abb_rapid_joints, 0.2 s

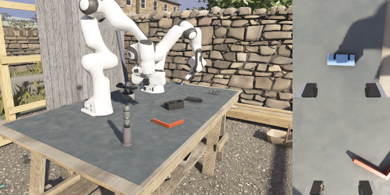R joints -7 -24 16 166 32 44 -121, 378 -288 192, -6 24 -97, 97 26 1, 40. L joints -11 38 -51 135 -2 45 -49, 167 775 60, -62 -11 -78, -18 98 1, 55. Camera 1056 -1379 490, -52 81 -27, 84 54 2
T_ROB_R: MoveAbsJ [-6.7,-24.3,16.5,165.6,31.8,44.1,-121.0], vmax, fine, tool0;
T_ROB_R: g_MoveTo 39.8;
T_ROB_L: MoveAbsJ [-10.8,37.7,-50.8,135.3,-2.1,44.9,-49.3], vmax, fine, tool0;
T_ROB_L: g_MoveTo 55.3;

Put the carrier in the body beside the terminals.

T_ROB_R: MoveAbsJ [-6.7,-24.2,16.4,165.6,31.8,44.2,-121.0], vmax, fine, tool0;
T_ROB_L: MoveAbsJ [-10.6,42.3,-49.4,133.0,-3.5,47.3,-48.7], vmax, fine, tool0;
